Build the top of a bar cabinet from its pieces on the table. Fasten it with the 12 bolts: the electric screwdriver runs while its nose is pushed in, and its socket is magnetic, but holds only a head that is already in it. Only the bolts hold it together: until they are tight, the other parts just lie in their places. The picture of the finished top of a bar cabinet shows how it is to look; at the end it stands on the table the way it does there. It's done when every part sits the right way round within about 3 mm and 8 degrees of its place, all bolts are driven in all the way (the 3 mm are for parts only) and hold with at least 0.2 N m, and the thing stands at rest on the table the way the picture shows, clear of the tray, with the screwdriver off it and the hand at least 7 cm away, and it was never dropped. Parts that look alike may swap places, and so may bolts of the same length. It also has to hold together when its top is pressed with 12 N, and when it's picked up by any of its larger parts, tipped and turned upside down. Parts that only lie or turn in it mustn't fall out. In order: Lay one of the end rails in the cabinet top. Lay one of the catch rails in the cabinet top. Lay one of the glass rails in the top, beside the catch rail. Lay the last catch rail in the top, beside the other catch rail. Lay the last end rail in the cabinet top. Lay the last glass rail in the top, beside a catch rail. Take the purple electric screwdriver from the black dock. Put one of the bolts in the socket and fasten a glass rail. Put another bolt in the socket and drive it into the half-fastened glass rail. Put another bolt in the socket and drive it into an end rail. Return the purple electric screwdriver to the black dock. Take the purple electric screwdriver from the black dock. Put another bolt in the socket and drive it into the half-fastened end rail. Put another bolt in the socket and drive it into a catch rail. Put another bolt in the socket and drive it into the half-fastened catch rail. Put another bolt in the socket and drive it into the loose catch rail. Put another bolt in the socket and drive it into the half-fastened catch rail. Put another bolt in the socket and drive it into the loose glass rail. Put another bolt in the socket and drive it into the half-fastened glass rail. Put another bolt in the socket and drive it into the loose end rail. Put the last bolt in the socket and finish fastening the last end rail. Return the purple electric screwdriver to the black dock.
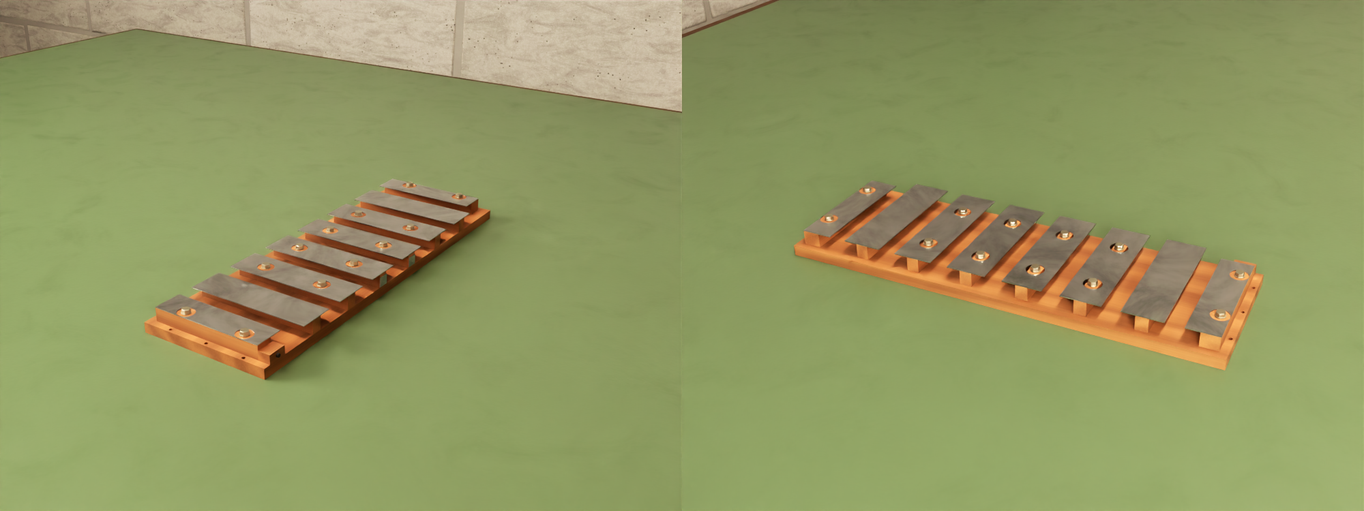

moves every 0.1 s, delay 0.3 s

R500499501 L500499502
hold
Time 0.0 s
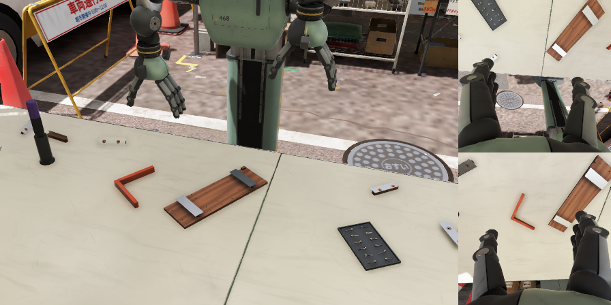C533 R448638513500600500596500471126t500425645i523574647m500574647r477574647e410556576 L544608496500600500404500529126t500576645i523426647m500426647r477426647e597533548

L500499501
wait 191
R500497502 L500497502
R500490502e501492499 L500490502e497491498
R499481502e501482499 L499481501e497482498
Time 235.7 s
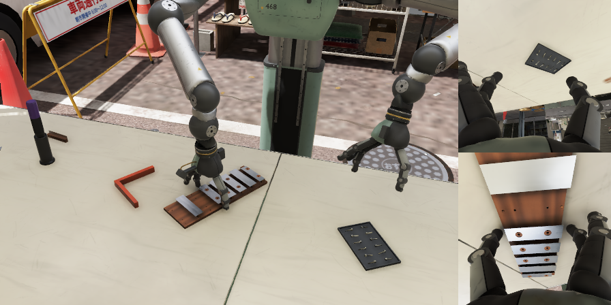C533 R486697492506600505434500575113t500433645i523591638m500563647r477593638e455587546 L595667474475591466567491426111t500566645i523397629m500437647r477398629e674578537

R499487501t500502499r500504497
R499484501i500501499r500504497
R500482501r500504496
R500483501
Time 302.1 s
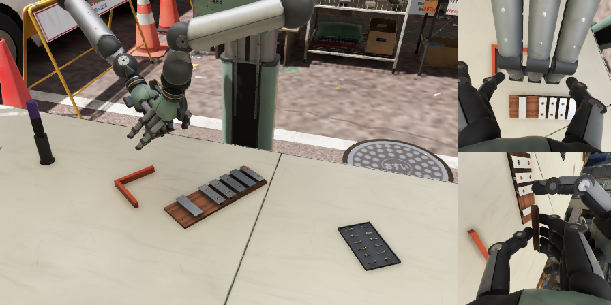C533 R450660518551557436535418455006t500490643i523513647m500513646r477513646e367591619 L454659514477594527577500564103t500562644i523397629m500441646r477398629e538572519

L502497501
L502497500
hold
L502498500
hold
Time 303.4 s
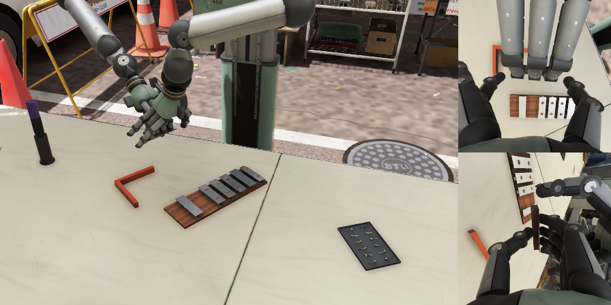C533 R450660518551557436535418455006t500490643i523513647m500513646r477513646e367591619 L454657514477593528577500563101t500560645i523397629m500442646r477398629e539571519

hold
hold
Rm500495499
hold
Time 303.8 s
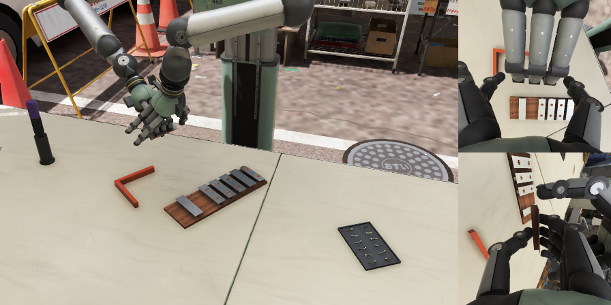C533 R450660518551557436535418455006t500490643i523513647m500513646r477513646e367591619 L453656515476593530577499563101t500560645i523397629m500442646r477398629e538571519

hold
hold
hold
hold
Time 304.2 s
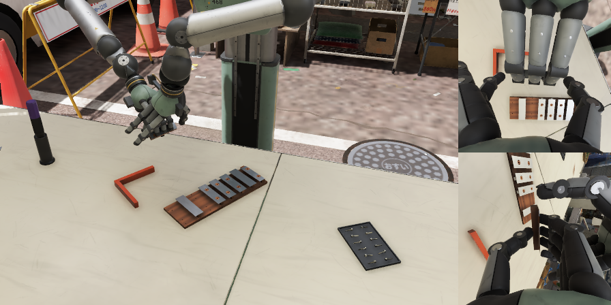C533 R450660518551557436535418455006t500490643i523513647m500513647r477513646e367591619 L453656515476593530577499564101t500560645i523397629m500442646r477398629e538571519

hold
hold
hold
Rt500508496
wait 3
Ri500495498
hold
Rm500494498
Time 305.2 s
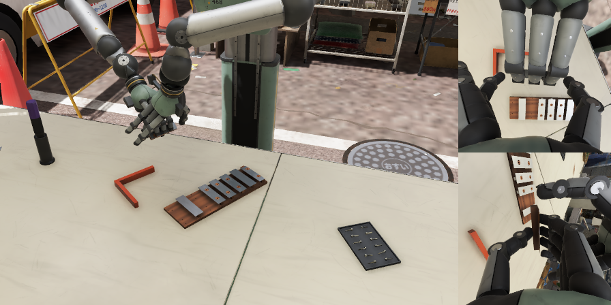C533 R450660518551557436535418455006t500489643i523513647m500513647r477513646e367591619 L453656515476593530577499564101t500560645i523397629m500442646r477398629e538571519

hold
hold
hold
hold
Rt500508497
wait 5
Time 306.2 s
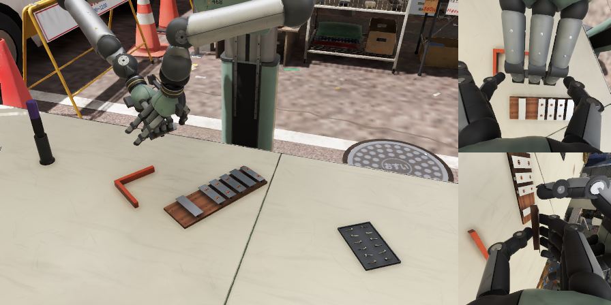C533 R450660518551557436535418455006t500489644i523513647m500513647r477513646e367591619 L453656515476593530577499564101t500560645i523397629m500442646r477398629e538571519

hold
hold
hold
hold
hold
Ri500495498
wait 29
Rt500508497
hold
hold
hold
hold
hold
hold
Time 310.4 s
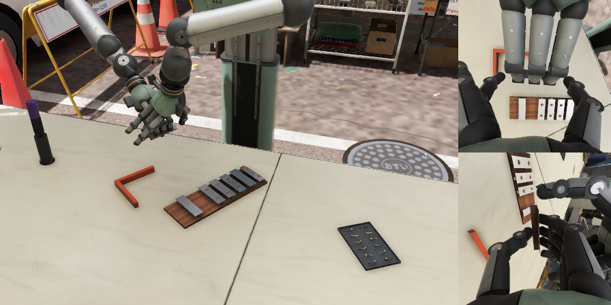C533 R450660518551557436535418455006t500489644i523512647m500513647r477513646e367591619 L453656515476593530577499564101t500560645i523397629m500442646r477398629e538571519

hold
Rm500494497
hold
hold
Rm500494498
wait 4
Ri500495498
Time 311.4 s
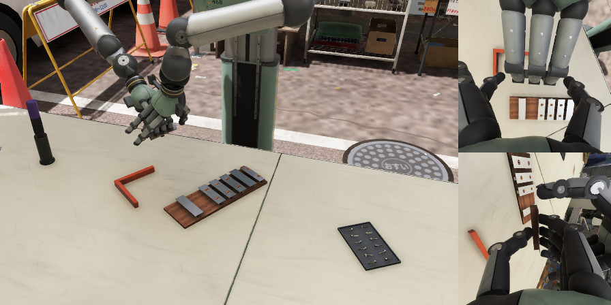C533 R450660518551557436535418455006t500489644i523512647m500513646r477513646e367591619 L453656515476593530577499564101t500560645i523397629m500442646r477398629e538571519

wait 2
L501500501501500501500
L500500501502500501500
L499502501504499502500
L499504501505499503500
L500505500506500503500
L501504500506500502500
L501503501504500502500
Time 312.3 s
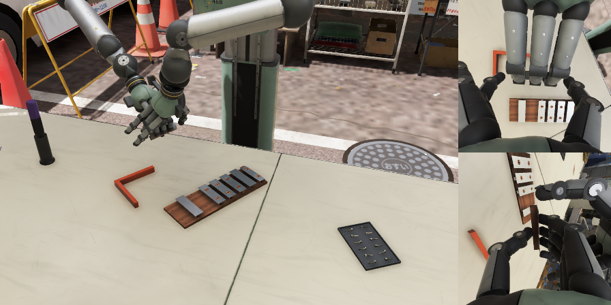C533 R450660518551557436535418455006t500489644i523512647m500513646r477513646e367591619 L452657515474591533577498564101t500560645i523397629m500442646r477398629e539573519

L501502501502500501500
hold
hold
hold
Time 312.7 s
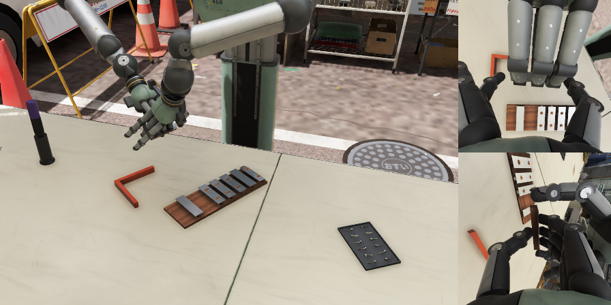C533 R450660518551557436535418455006t500489644i523512647m500513646r477513646e367591619 L452659515471587540577496564101t500560645i523397629m500442646r477398629e538576519

hold
hold
hold
hold
hold
hold
hold
hold
hold
hold
hold
hold
hold
hold
hold
hold
hold
hold
hold
hold
hold
hold
hold
hold
hold
hold
hold
hold
hold
Rm500495498
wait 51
L502500502m500502500
Lt500497500m500504500
Lt500500501m500503501
Lt500495501i500501501m500509501r500502502
Lt500491501i500504504m500515501r500505505
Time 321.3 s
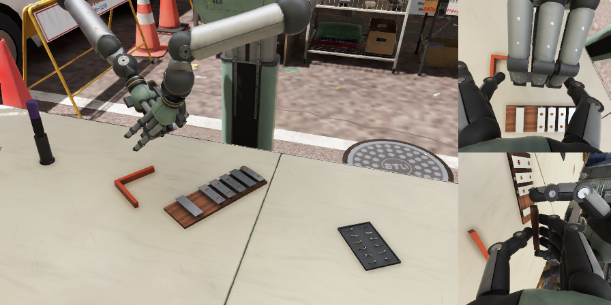C533 R450660518551557436535418455006t500489644i523512647m500513646r477513646e367591619 L452659515471587540577496564100t500560645i523397629m500443646r477398629e538576519

Lt500487501i500507506m500518500r500506505
Lt500502499i500499499m500498499r500498498
Lt500503499m500501499
Lt500498500i500498498m500509500r500498499
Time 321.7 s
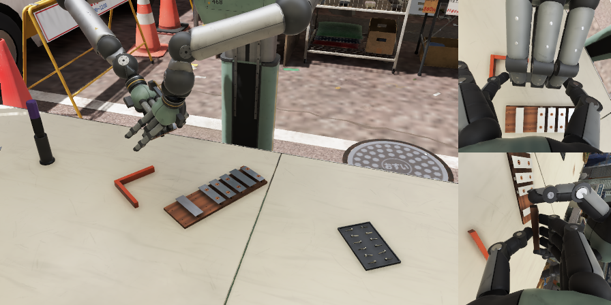C533 R450660518551557436535418455006t500489644i523512647m500513646r477513646e367591619 L452659515471587540577496564085t500554646i523399631m500452647r477400632e538576519

Lt500501500m500498500
Lt500497500i500499499m500499500r500499499
Lt500496500m500503500
Lt500491500i500501501m500512500r500501501
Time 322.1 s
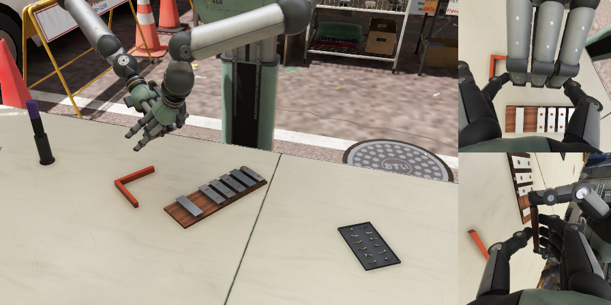C533 R450660518551557436535418455006t500489644i523512647m500513646r477513646e367591619 L452659515471587540577496564086t500555645i523399631m500452647r477399631e538576519

Lt500488500i500506505m500518499r500506505
Lt500487500m500520499
Li500506505m500519498r500506505
Li500506505r500506505
Li500507505r500507505
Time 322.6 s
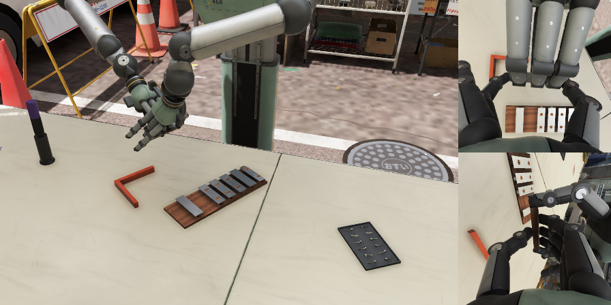C533 R450660518551557436535418455006t500489644i523512647m500513646r477513646e367591619 L452659515471587540577496564082t500552645i523403634m500453647r477403634e538576519

Li500507504
Li500504503
Li500505503r500504502
Li500505503r500504502
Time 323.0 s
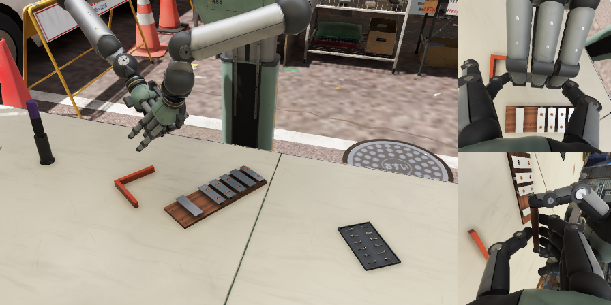C533 R450660518551557436535418455006t500489644i523512647m500513646r477513646e367591619 L452659515471587540577496564082t500552645i523411639m500453647r477410639e538576519

Li500502501r500505503
Li500502501r500505503
Li500502501
Lr500502501
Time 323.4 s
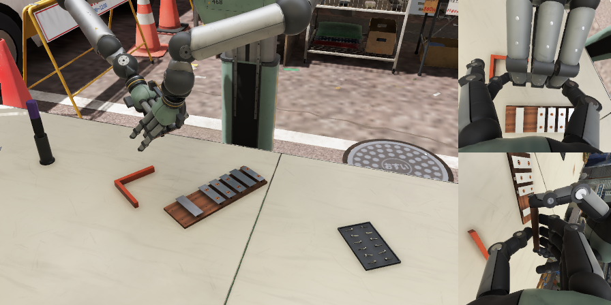C533 R450660518551557436535418455006t500489644i523512647m500513646r477513646e367591619 L452659515471587540577496564082t500552645i523415642m500453647r477415642e538576519

Li500502501
Li500502501
Lr500501500
hold
Ri500494498 Li500501500r500501500
Lr500502501
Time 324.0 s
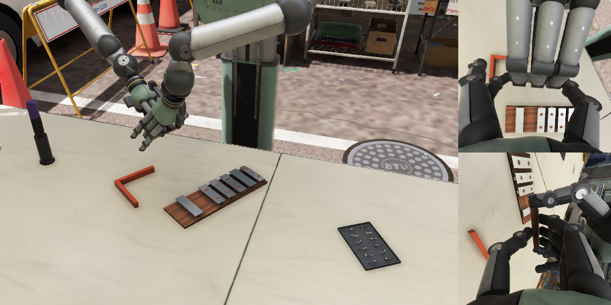C533 R450660518551557436535418455006t500489644i523512647m500513646r477513646e367591619 L452659515471587540577496564081t500552645i523418644m500453647r477418644e538576519

Li500502500r500503501
Li500503501
hold
hold
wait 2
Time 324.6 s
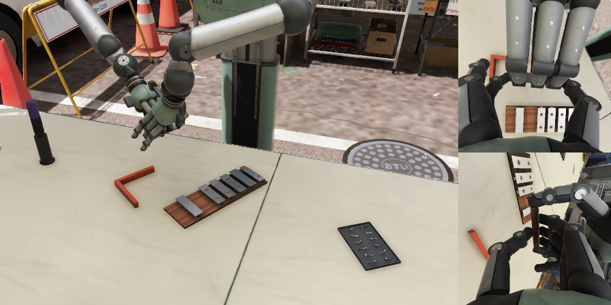C533 R450660518551557436535418455006t500489644i523512647m500513646r477513646e367591619 L452659515471587540577496564081t500552645i523422645m500453647r477423645e538576519

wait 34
Rm500495499
hold
hold
Rm500495498r500494498
hold
hold
hold
hold
hold
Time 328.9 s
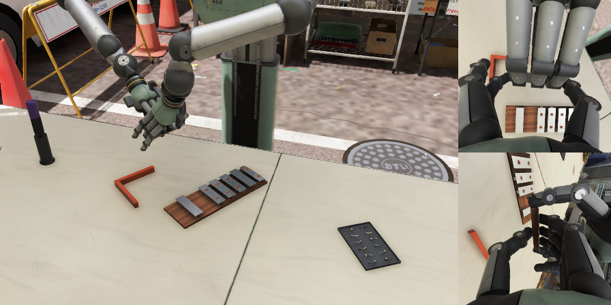C533 R450660518551557436535418455006t500489644i523512647m500513646r477512646e367591619 L452659515471587540577496564081t500552645i523422645m500453647r477423645e538576519

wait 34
Rt500507497
hold
Rr500495498
hold
hold
hold
hold
hold
hold
hold
hold
hold
hold
hold
hold
hold
Rt500504499i500497499m500497499r500497499
Rt500501500i500499500m500499500r500499500
Rt500499500i500501500m500501500r500501500 L501498501
hold
R502499502t500499500i500501500m500501500r500501500
Rt500499500i500501500m500501500r500501500
R500497504t500494500i500505500m500505500r500505500 L502497499500500501500
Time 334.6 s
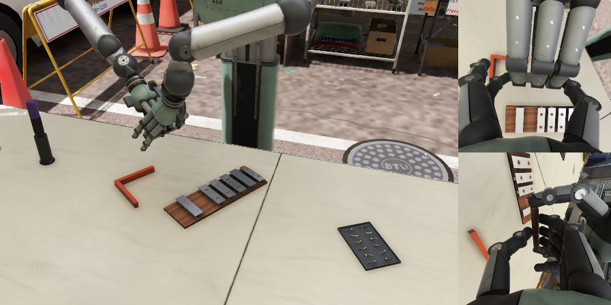C533 R450660518551557436535418455008t500488644i523513647m500514647r477513647e367590619 L452659515471587540577496564081t500552645i523422645m500453647r477423645e538576519

R496494507t500491500i500508499m500507499r500507499 L503495496499502501500
R490490512i500507499m500506500r500506500 L506496491496506502500
R484486517499499502500t500494501i500505499m500503500r500503500 L507499485492511504500
R479486519497497505500i500502500 L509505479487518506500
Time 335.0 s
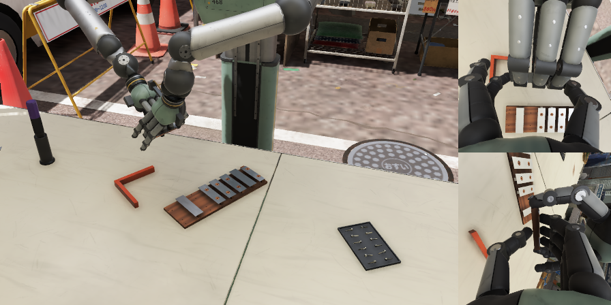C533 R449659520551557436535418455015t500485644i523518647m500518647r477517647e366590621 L452659515471587540577497563081t500552645i523422645m500453646r477423645e538575519

R473491517495494510500i500499500m500499500 L511511474482525507500
R466498513493490515500t500499500 L512516469479529507500
R460506510491487520500i500498500 L511519466478532506500
R457511509490485523500 L510521466478534504500e487494505
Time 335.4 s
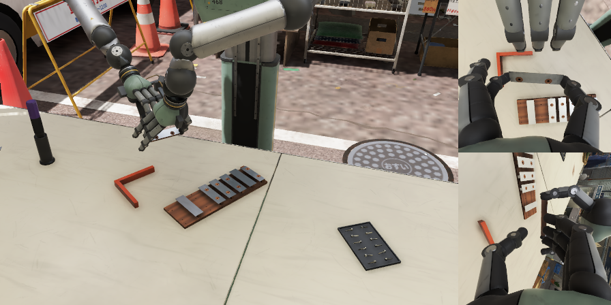C533 R442655526550558435539419457026t500478645i523523646m500522647r477521647e364585630 L454659508473590535587508549081t500552645i523422645m500453646r477423645e538572519

R456513510490483525500 L510521466478535503500
R457513510490483525500 L510521467479534501500
R457516510490482525500 L510522466479534499500
R457515508491483524500 L510521468480533498500e491517504
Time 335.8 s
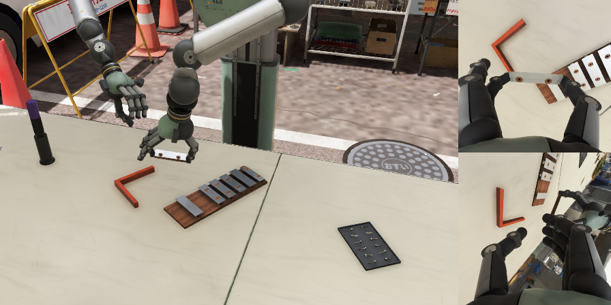C533 R422658530544563436571432481026t500478645i523521646m500521647r477521647e364580641 L459669491478596514597523491081t500552645i523422645m500453646r477423645e534569521

R461513505493484522500 L510523473483529497500e496525502
R469509503495488517500e500501501 L509524481487522497500e496525503
R479505504497492511500 L506522487491515497500
R489501503498495506500 L503519493494508499500e492522506
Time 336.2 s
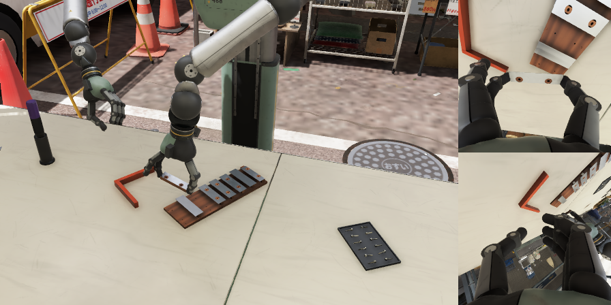C533 R403665534537568437591461511026t500478645i523521646m500521647r477521647e364579646 L463679477482598496579511440081t500552645i523422645m500453646r477423645e531575522

R497502503499498503500 L502521500
L502516501
R502499501 L500510501
L500505501
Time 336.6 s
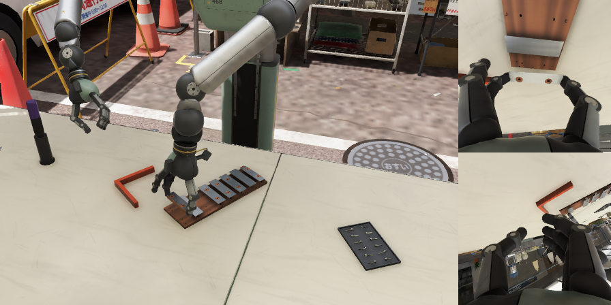C533 R394667535534571438594475523026t500478645i523521646m500521647r477521647e364578646 L465689471484598487566501425081t500552645i523422645m500453646r477423645e529584524

hold
hold
hold
hold
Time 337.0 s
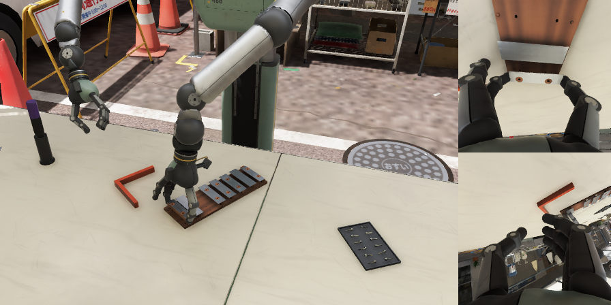C533 R394667535533571438594476523026t500478645i523521646m500521647r477521647e364578646 L465694471484598487566501425081t500552645i523422645m500453646r477423645e527586525

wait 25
L500500501501501499500
L499501501502501498500
L498503502502501498500e480516514
L499503501501501498500
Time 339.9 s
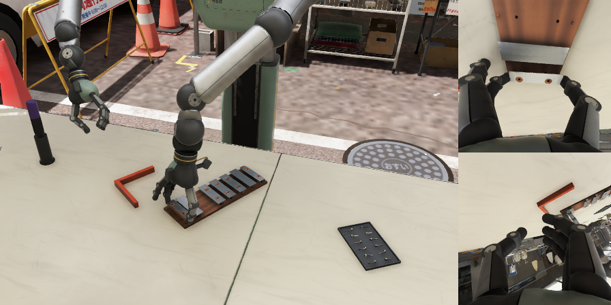C533 R394667535533571438594476523026t500478645i523521646m500521647r477521647e364578646 L465694471484598487566501425081t500552645i523422645m500453646r477423645e526587525

L501504502
L502502501
L503503502
L502501502
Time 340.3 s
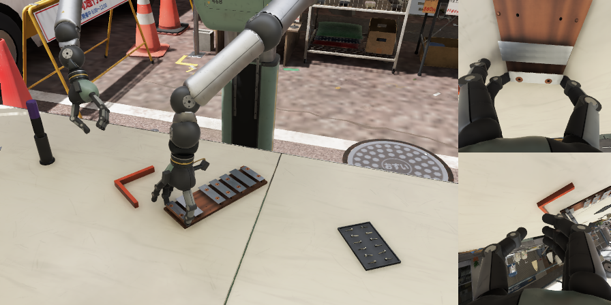C533 R394667535533571438594476523026t500478645i523521646m500521647r477521647e364578647 L464696471487599490565501424081t500552645i523422645m500453646r477423645e521591529

L502498502
hold
Lm500518499
hold
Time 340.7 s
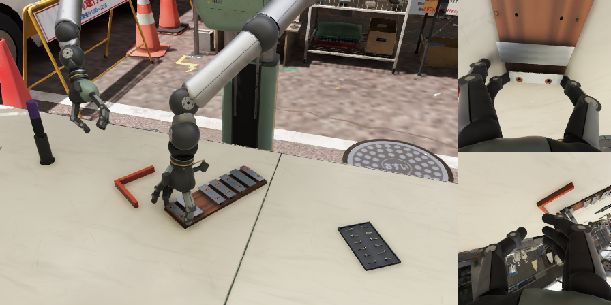C533 R394667535533571438594476523026t500478645i523521646m500521647r477521647e364578646 L464696471487599490564501424081t500552645i523422645m500453646r477423645e520592530

hold
hold
hold
hold
hold
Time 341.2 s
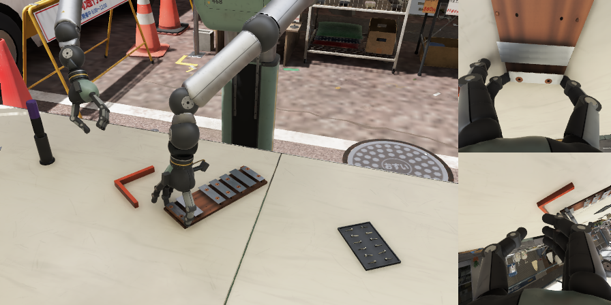C533 R394667535533571438594476523026t500478645i523521646m500521647r477521647e364578646 L464696471487599490565501424081t500552645i523422645m500453646r477423645e520592530

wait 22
L502498502500500499500
hold
L502500503500500499500
hold
L502498502
hold
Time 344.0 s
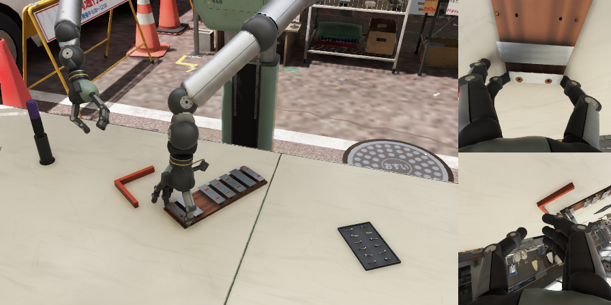C533 R394667535533571438594476523026t500478645i523521646m500521647r477521647e364578646 L464696471488599490565500424081t500552645i523422645m500453646r477423645e518593531

hold
hold
hold
hold
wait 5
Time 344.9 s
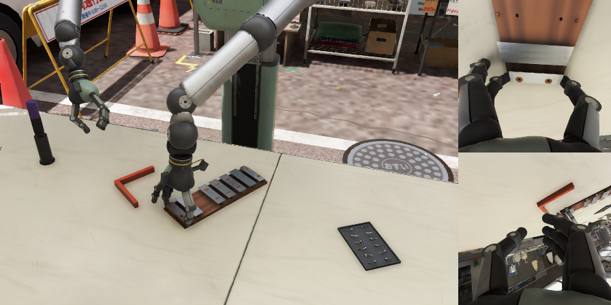C533 R394667535533571438594476523026t500478645i523521646m500521647r477521647e364578646 L464696471489599490565500424081t500552645i523422645m500453646r477423645e518593531

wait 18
L503499502
L504498502
L504499502
L503501502
L501502503
L502498502
L502498502
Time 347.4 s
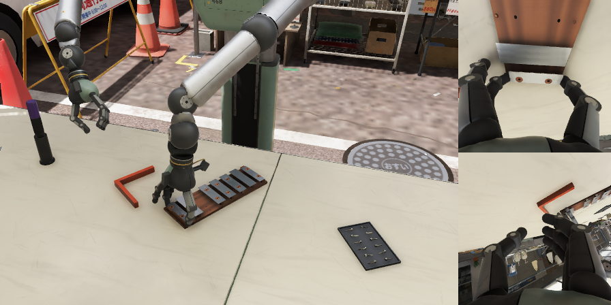C533 R394667535533571438594476523026t500478645i523521646m500521647r477521647e364578646 L464696471488599490565500424081t500552645i523422645m500453646r477423645e519592531

hold
hold
hold
hold
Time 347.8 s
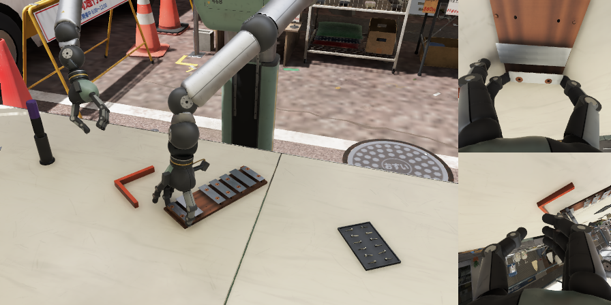C533 R394667535533571438594476523026t500478645i523521646m500521647r477521647e364578646 L464696471489599490565500424081t500552645i523422645m500453646r477423645e519592531

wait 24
L502499502
L502500502501500501500
hold
L502501502
hold
L502498502
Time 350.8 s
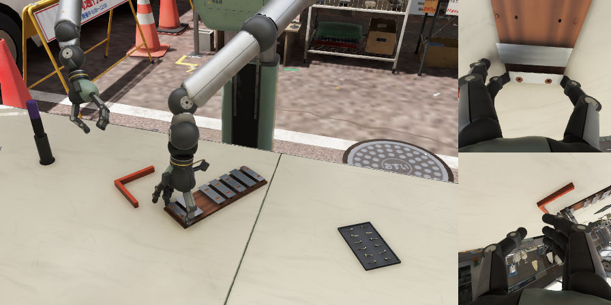C533 R394667535533571438594476523026t500478645i523521646m500521647r477521647e364578646 L464696471488599491565501424081t500552645i523422645m500453646r477423645e519593531

hold
hold
hold
hold
